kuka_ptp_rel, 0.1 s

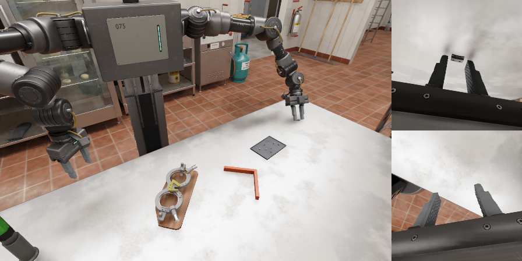R joints 99 45 -116 122 -70 -5 -68, 431 -300 151, 0 0 -100, 80 -59 0, 61. L joints 52 84 -125 63 20 27 92, 340 756 17, 57 -11 -82, 18 98 0, 31. Torso joints 762. Base. Camera 1018 -119 642, -75 29 -59, 38 93 -2

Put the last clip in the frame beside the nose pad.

L: GRIP(24.2)
